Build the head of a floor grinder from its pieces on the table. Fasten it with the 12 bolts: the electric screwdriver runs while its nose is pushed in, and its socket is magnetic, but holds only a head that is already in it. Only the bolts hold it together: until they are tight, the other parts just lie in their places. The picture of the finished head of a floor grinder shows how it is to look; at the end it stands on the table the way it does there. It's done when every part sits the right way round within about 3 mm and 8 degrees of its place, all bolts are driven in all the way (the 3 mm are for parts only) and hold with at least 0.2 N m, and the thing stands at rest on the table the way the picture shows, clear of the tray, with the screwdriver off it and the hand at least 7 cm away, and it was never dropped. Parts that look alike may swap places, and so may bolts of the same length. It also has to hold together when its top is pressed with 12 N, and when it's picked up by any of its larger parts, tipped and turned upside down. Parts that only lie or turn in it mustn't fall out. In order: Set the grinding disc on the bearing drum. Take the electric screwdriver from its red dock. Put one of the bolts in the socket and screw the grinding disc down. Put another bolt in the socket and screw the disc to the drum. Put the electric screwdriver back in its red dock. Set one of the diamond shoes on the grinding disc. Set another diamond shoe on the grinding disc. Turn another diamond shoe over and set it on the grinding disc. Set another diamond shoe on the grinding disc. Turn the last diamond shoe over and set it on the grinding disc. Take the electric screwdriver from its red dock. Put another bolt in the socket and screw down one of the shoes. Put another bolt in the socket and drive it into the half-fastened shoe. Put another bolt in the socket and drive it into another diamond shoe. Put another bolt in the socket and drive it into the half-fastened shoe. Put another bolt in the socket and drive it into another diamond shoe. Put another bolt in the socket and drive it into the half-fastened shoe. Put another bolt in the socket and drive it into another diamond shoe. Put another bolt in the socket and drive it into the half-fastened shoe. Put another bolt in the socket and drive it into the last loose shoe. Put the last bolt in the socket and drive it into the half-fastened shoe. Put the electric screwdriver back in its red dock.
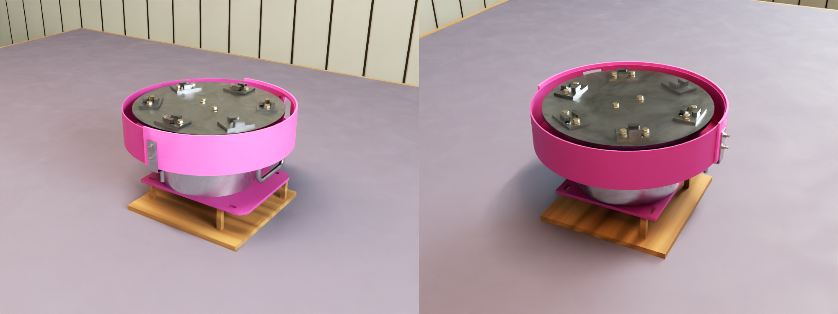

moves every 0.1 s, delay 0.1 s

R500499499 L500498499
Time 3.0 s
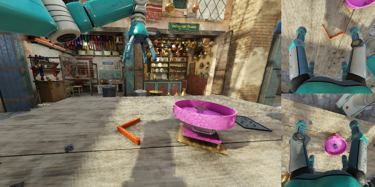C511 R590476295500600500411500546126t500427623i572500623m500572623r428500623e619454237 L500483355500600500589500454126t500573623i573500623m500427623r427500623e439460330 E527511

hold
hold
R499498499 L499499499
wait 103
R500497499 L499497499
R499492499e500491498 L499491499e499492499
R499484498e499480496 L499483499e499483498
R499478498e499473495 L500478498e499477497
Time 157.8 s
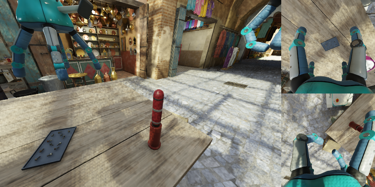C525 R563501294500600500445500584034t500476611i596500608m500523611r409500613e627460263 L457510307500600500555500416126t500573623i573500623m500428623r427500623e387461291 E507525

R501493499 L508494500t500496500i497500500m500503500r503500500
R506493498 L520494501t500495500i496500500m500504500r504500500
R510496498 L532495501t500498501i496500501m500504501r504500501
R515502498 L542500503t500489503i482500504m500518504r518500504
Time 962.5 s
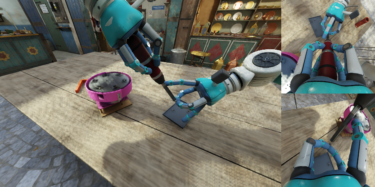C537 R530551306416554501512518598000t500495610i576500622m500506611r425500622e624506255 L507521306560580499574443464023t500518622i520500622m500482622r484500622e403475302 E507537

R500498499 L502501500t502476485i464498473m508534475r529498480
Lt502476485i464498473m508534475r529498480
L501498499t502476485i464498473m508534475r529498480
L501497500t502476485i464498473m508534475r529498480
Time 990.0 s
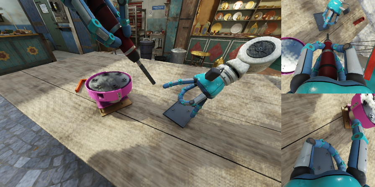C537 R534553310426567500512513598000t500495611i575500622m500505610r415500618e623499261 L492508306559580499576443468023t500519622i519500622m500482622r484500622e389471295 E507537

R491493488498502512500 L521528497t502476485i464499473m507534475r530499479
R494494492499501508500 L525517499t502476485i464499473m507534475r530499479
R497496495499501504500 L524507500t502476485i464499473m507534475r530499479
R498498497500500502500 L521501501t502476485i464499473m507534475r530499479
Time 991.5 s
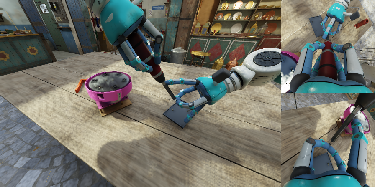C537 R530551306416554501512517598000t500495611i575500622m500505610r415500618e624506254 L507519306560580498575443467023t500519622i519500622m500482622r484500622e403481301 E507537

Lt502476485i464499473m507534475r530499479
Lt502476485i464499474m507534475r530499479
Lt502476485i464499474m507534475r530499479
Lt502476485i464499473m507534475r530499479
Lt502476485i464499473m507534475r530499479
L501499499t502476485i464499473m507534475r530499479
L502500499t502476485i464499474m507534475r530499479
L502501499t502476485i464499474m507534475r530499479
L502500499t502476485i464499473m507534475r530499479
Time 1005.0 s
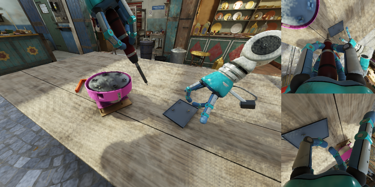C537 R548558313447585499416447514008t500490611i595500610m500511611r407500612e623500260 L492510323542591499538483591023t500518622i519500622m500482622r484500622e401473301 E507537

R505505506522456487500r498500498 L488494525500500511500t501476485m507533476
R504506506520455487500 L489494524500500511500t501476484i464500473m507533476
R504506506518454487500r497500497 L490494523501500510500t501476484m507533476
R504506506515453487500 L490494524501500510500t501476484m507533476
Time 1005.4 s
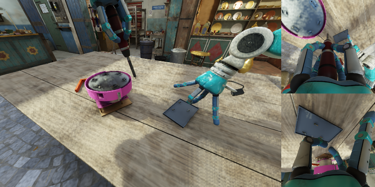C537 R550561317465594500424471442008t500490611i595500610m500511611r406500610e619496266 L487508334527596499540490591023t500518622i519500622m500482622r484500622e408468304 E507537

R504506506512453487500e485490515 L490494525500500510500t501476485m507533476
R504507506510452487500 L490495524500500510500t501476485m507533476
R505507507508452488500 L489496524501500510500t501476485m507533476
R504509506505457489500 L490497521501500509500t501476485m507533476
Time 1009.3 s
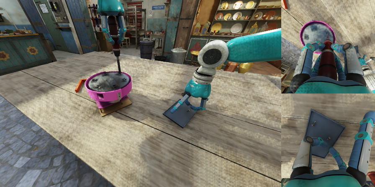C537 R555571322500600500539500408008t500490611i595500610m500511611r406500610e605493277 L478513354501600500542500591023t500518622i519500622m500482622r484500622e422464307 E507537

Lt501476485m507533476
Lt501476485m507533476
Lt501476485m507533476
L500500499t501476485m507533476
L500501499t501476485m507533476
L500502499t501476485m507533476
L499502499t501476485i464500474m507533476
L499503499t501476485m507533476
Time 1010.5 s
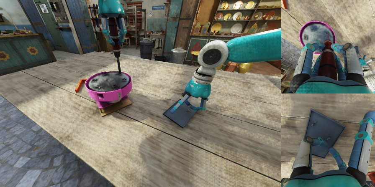C537 R555571322500600500539500408008t500490611i595500610m500511611r406500610e605493277 L478514354501600500542499591023t500518622i519500622m500482622r484500622e422465307 E507537

Lt501476485m507533476
Lt501476485m507533476
R500501500501504499500 Lt501476485i465500474m507533476
R500505500501508499500 L499503499t501476485m507533476
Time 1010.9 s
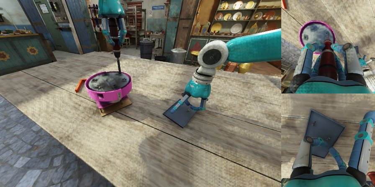C537 R555571322500600500539500408008t500490611i595500610m500511611r406500610e605493277 L478514354501600500542499591023t500518622i519500622m500482622r484500622e422465307 E507537

R500509500500510500500 Lt501476485m507533476
R500510501500510500500 Lt501476485i465500475m507533476
R500508501500510500500 Lt501476485m507533476
R500507500500509500500 Lt501476485m507533476
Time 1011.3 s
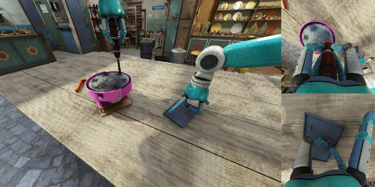C537 R555575323501600500525500403008t500490611i595500610m500511611r406500610e604495277 L478514354501600500542499591023t500518622i519500622m500482622r484500622e422465307 E507537

R500505500501506500500 L500503499t501476485m507533476
R499504499 Lt501476485m507533476
R499503499500500500500 Lt501476485m507533476
R500502500 Lt501476485m507533476
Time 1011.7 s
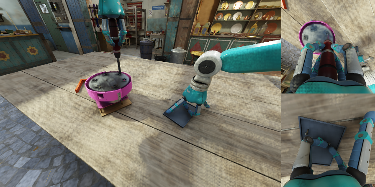C537 R555579323501600501516501401008t500490611i595500610m500511611r406500610e603498276 L478514354501600500542499591023t500518622i519500622m500482622r484500622e422465307 E507537

R501503500 Lt501476485m507533476
R500504500 L499503499t501476485m507533476
R500504500 Lt501476485m507533476
Rt500499501m500501501r498500499 Lt501476485m507533476
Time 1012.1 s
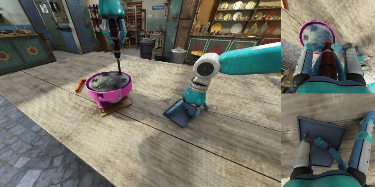C537 R555580323501600501517500401007t500490610i595500610m500510610r406500610e602498276 L478515354501600500542499591023t500518622i519500622m500482622r484500622e422465307 E507537

Rt500503501i501500499m500497501 L500503500t501476485m507533476
Lt501476485m507533476
Rt500503502r499500499 Lt501476485m506533476
Rt500503502m500497502 Lt501476485m506533476
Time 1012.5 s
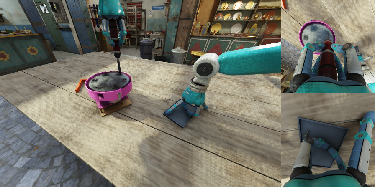C537 R554580323500600501517501401001t500493610i594500610m500507609r404500609e602499276 L478515354501600501542499591023t500518622i519500622m500482622r484500622e422465307 E507537

Rt500499501m500501501 L500503500t501476485m506533476
R501503498t500501499i501500499m500496498r502500502 Lt501476485m506533476
R501502498i499500501m500496497r505500504 Lt501476485m506533476
R501497498t500502499i498500501m500496498 Lt501476485m506533476
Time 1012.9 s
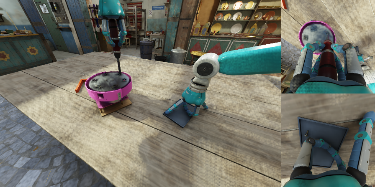C537 R555580323500600501517501401000t500494610i594500610m500506609r404500608e602499276 L478515354501600501542499591023t500518622i519500622m500482622r484500622e422465307 E507537

R502491499i498500501 L500503499t501476485m506533476
R502484500t500503498i498500501m500495497r505500504e505489502 Lt501476485m506533476
R501483500t500504498i495500504r505500504 Lt501476485m506533476
Rt500504497m500494496r505500504 Lt501476485m506533476
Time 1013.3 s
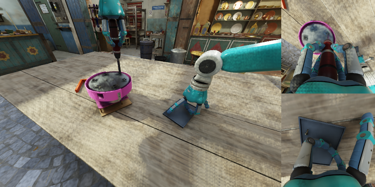C537 R555577323501600501517500401000t500494610i591500612m500506610r409500612e604496276 L478515354501600500542499591023t500518622i519500622m500482622r484500622e422465307 E507537

Rt500505497i494500504m500493495r506500504 L499503499t501476485m506533476
Rt500506496i495500503m500491494r505500503 Lt501476485m506533476
R499498500i496500503m500491493r504500503 Lt501476485m506533476
Rt500507495i494500503m500490492r505500503 Lt501476485m506533476
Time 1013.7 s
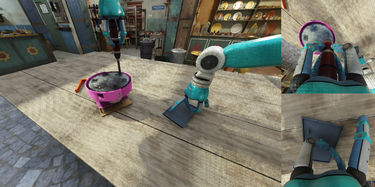C537 R555575323501600500517500401000t500495610i585500617m500506610r415500617e604495277 L478515354501600500542499591023t500518622i519500622m500482622r484500622e422466307 E507537

Ri495500503m500489492 Lt501476485m506533476
Ri498500501r502500501 Lt501476485m506533476
Ri497500501r502500501 L500503499t501476485m506533476
Rt500507494r502500501 Lt501476485m506533476
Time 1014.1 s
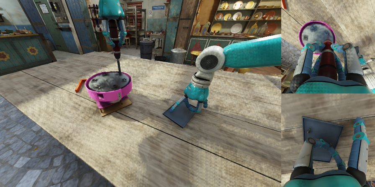C537 R555575323501600500517500401000t500495611i580500620m500506610r419500620e604495277 L478515354501600500542499591023t500518622i519500622m500482622r484500622e422466307 E507537

L499503499t501476485m506533476
Ri497500501r502500501 Lt501476485m506533476
Rr502500501 Lt501476485m506533476
Ri498500501 Lt501476485m506533476
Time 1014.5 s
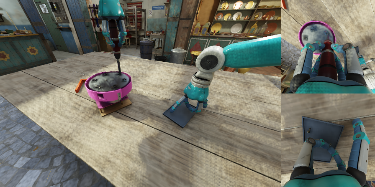C537 R555575323501600500517500401000t500495611i576500621m500506611r422500621e604495277 L478515354501600500542499591023t500518622i519500622m500482622r484500622e422466307 E507537

Lt501476485m506533476
Rr501500500 Lt501476485m506533476
Lt501476485m506533476
Rr501500500 Lt501476485m506533476
Rr502500501 Lt501476485m506533476
Lt501476485m506533476
Lt501476485m506533476
Lt501476485m506533476
Lt501476485m506533476
Lt501476485m506533476
Lt501476485m506533476
Lt501476485m506533476
Lt501476485m506533476
Lt501476485m506533476
Lt501476484m506533476
R500497499500501500500 L500502499t501476484m506533476
R500493499500504500500 L500500499t501476484m506533476
R499490499500511500500 L499496499t501476485m506533476
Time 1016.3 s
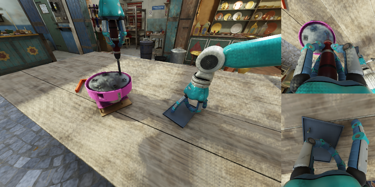C537 R555575323501600500516500401000t500495611i575500622m500506611r425500622e604495277 L478515354501600500542499591023t500518622i519500622m500482622r484500622e422466307 E507537

R497489497500523500500 L499490499t501476485m506533476
R495489496500535500500 L500483499t501476485m506533476
R495491495500544500500 L500472499t501476485i464500474m506533476
R495493494500550500500 L500468497500502500500t501476485m506533476
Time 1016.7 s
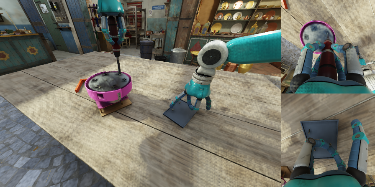C537 R554571322500600500483500401000t500495611i575500622m500506611r425500622e606494276 L478512354501600500542500591023t500519622i519500622m500482622r484500622e422464307 E507537

R494494495500552500500e499504499 L501470494500505498500t501476485i465500475m506533476
R494494496500553500500 L502476490500508497500t501476485m506533476
R494494496500554500500 L502485486501511495500t501476485m506533476
R494494495500553500500 L503493484501513494500t501476485i464500474m506533476
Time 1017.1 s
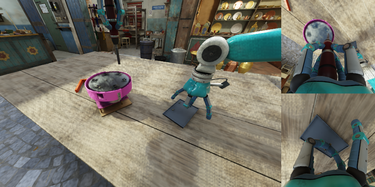C537 R552568320500600500418500442000t500495611i575500622m500506611r425500622e606496275 L478500352503600500548499588023t500519622i519500622m500482622r484500622e421458306 E507537

R494493495500553500500 L504496482501515494500t501476485m506533476
R494494496500553500500 L505497482502515493500t501476485m506533476
R494495496500553500500 L504497481502515493500t501476485i465500475m506533476
R494494495500553500500e498507498 L503497481502515493500t501476485m506533476
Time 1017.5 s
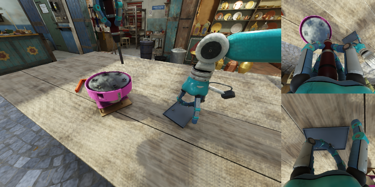C537 R549566319500600500402500520000t500495611i575500622m500506611r425500622e605500274 L480499345513599500566491575023t500518622i519500622m500482622r484500622e414460305 E507537

R494494495500553500500 L503497482503515493500t501476485m506533476
R495494496500553500500 L504497482503514493500t501476485i464500474m506533476
R494495495500553500500 L505497482503514494500t501476485m506533476
R493495494500551501500 L505497483504515494500t501476485m506533476
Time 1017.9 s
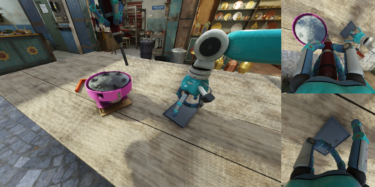C537 R547564317500600500446500584000t500495611i575500622m500506611r425500622e604504273 L482498337523597500579481558023t500518622i519500622m500482622r484500622e407462304 E507537

R493494495499545503500 L505498483504515493500t501476485i465500475m506533476
R494493494499536506500 L504498482504514493500t501476485m506533476
R493492493499523510500 L504498481505514493500t501476485m506533476
R493492493499512514500 L504498480506514493500t501476485i464500474m506533476
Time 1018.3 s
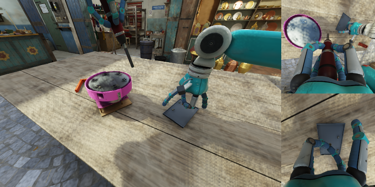C537 R544562315495600500511501599000t500495611i575500622m500506611r425500622e603509270 L485498330533594500588470537023t500518622i519500622m500482622r484500622e403465302 E507537

R493492493499505517500e514507486 L504499480506514494500t501476485m506533476
R493492493500501518500 L504498480506514494500t501476485m506533476
R493491494500500518500 L504498481506514493500t501476485i465500475m506533476
R493491494500499518500 L503498483506513493500t501476485m506533476r531500479
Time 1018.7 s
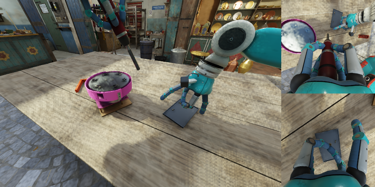C537 R540559312471596500521506597000t500495611i575500622m500506611r425500622e609513263 L487498321542591500590458514023t500518622i519500622m500482622r484500622e398469300 E507537

R493491494500500518500 L503497483507513493500t501476485i464500474m506533476
R493491493500500518500 L504498482508513493500t501476485m506533476
R493491493500500519500 L504498481508513493500t501476485m506533476
R493492493500500519500 L503499482507513494500t501476485i465500475m506533476
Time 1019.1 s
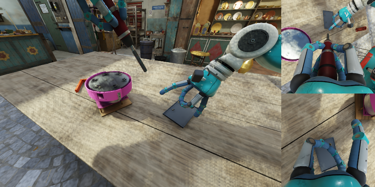C537 R536556310446584500519512598000t500495611i575500622m500506611r425500622e612518256 L489498314552586500585449491023t500518622i519500622m500482622r484500622e393472297 E507537

R493492493501500518500 L503502483507512494500t501476485m506533476
R493492494501500517500 L503508485507510494500t501476485i464500474m506533476
R493491494500500516500 L502518488506507496500t501476485m506533476
R494492495500500514500 L505527492503504498500t501476485m506533476
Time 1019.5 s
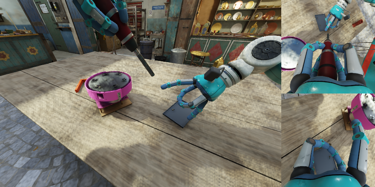C537 R532552307425566501515516598000t500495611i575500622m500506611r425500622e613524248 L490501307559581500577443471023t500518622i519500622m500482622r484500622e390477295 E507537

R496495496500500510500 L512534495501502499500t501476485i465500475m506533476
R498497497500500506500 L520532498t501476485m506533476
L525524499t501476485i464500474m506533476
R500498499m500490492 L526514499t501476485m506533476
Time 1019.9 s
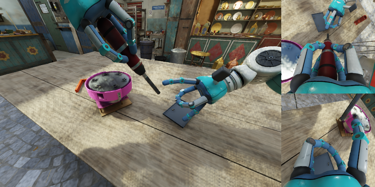C537 R530550306416554500512518598000t500495611i575500622m500505611r425500622e612528243 L495515305561579500574443466023t500518622i519500622m500482622r484500622e393486295 E507537

L523504500t501476485m506533476
L517498500t501476485m506533476
L511496500t501476485m506533476
L506497500t501476485m506533476
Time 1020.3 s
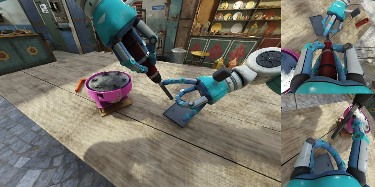C537 R530550306415553500512518598000t500495611i575500622m500506610r425500622e612528243 L505519305561579500575443466023t500518622i519500622m500482622r484500622e402490299 E507537

L502497500t501476485m506533476
R500497499 Lt501476485m506533476
Lt501476485m506533476
Lt501476485m506533476
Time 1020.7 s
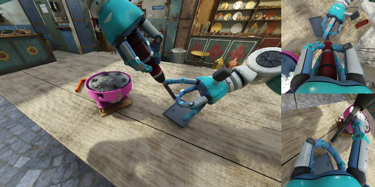C537 R530550306415553500512518598000t500495611i575500622m500506610r425500622e612528243 L507519305561579500575443466023t500518622i519500622m500482622r484500622e404490299 E507537

Lt501476485m506533476
Lt501476485m506533476
Lt501476485m506533476
Lt501476485m506533476
Lt501476485m506533476
Lt501476485m506533476
Lt501476485m506533476
Lt501476485m506533476
Lt501476485m506533476
Lt501476485m506533476
Lt501476485m506533476
L500498499t501476485m506533476
L501500499t501476485m506533476
L501501499t501476485m506533476
L501500499t501476485m506533476
